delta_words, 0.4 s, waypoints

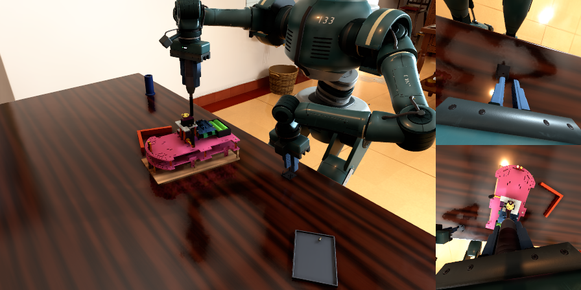R -81 360 977, -1 100 -1, -85 0 53, 31. L 221 580 851, 20 97 16, 64 0 -77, 16. Base. Camera 634, 0 51 86, 100 0 0

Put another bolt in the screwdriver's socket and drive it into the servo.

R down 6 tipaway 0 close 31 L right 0
